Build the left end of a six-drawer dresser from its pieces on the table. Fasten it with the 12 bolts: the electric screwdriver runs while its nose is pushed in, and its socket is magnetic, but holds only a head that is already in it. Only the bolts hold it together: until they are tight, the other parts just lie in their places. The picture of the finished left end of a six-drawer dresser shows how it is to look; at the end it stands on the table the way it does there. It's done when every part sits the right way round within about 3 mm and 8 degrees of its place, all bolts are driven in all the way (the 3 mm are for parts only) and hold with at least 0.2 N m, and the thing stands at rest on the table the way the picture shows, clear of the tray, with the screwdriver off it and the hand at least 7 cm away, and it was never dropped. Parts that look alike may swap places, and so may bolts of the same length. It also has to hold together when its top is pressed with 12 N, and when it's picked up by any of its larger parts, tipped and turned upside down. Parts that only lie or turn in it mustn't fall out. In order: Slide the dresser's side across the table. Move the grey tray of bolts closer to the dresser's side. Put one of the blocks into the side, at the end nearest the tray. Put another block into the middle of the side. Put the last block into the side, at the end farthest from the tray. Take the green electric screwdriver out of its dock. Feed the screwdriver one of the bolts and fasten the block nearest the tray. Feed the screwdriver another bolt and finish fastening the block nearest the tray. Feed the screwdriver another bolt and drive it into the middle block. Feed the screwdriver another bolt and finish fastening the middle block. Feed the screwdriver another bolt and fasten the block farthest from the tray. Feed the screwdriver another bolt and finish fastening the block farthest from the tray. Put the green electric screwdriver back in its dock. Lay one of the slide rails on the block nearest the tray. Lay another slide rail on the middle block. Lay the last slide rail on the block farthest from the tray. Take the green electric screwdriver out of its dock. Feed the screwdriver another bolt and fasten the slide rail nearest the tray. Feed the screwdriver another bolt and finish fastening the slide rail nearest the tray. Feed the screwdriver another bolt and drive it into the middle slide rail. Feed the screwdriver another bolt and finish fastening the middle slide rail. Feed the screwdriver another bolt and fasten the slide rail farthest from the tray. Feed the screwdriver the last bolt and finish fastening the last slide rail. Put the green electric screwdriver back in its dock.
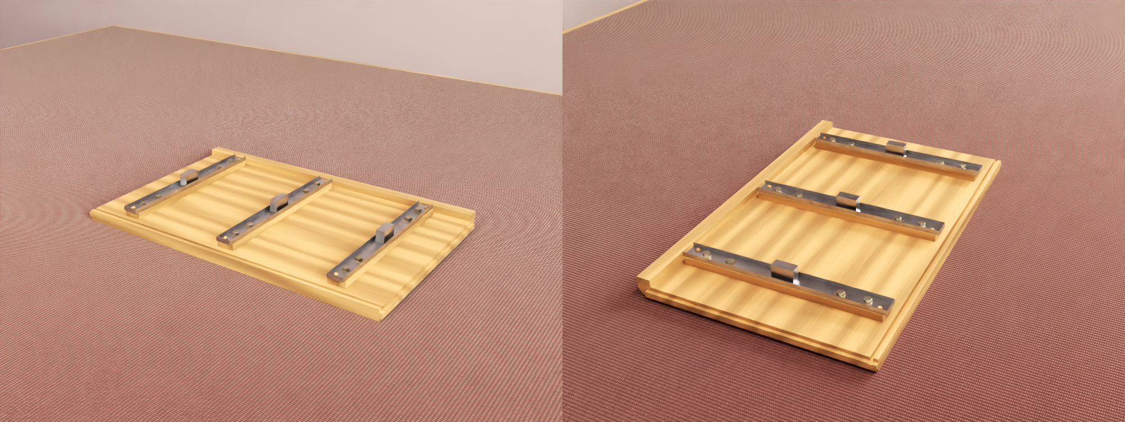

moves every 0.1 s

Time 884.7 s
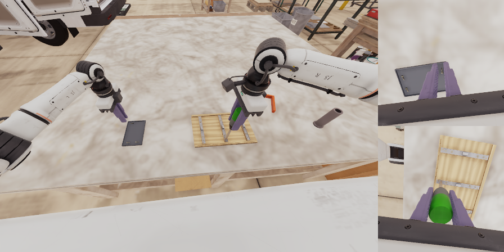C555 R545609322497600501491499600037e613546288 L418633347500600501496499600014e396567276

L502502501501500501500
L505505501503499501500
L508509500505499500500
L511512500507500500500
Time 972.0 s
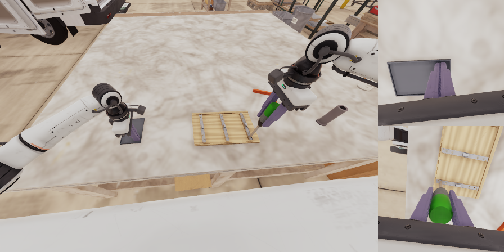C555 R573602322496600500491499600037e628540270 L437637323500600499515499401002e389575265

hold
hold
R500498504496500499500
R500498512489500499500
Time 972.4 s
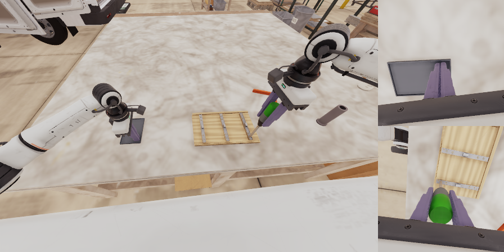C555 R573602323496600498491502600037e627540272 L437637323500600499515499401002e389575265

R499499519484500498500
R499501521483500498500 L500501500
R499502519484500498500 L500499500
R499504518485500499500 L500496499
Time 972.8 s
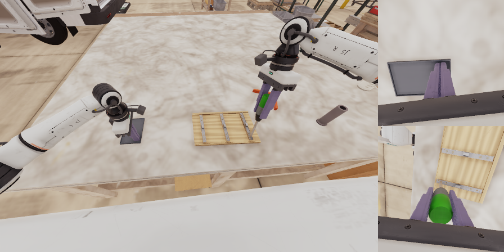C555 R572603331499596471491529595037e613542288 L437637323500600499515499401002e389575265

R499501514489500499500e473496523 L502492499500502499500
R499495508 L505488499500506497500e498496501
R497486505 L512484498500512495500
R491480504502500501500e496485503 L520483497501519491500
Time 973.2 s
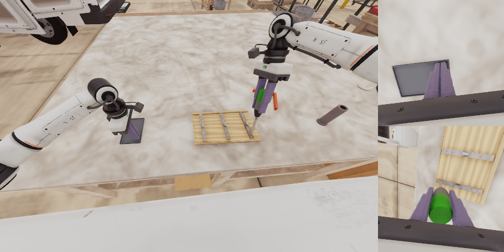C555 R571601335499592462491538592037e605538295 L440632322504600499505499400002e389573265

R481480504503500500500e493481504 L528488496502526488500e499499500
R469479504505500500500e490478506 L533489498503532485500
R460479503506500500500 L537490498505536482500
R455479502506500501500 L538489498509537481500
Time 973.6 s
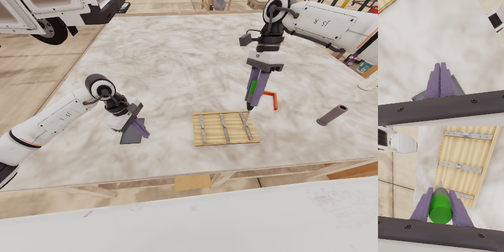C555 R559592337499595468491532594037e601530297 L455626321525597497459508409002e389573265

R453481501506500501500 L538490497512537480500
R453481501507500501500 L538489499515536479500
R453481502507501501500 L536489500518535479500
R453480502507501501500e475485509 L534488501522533479500
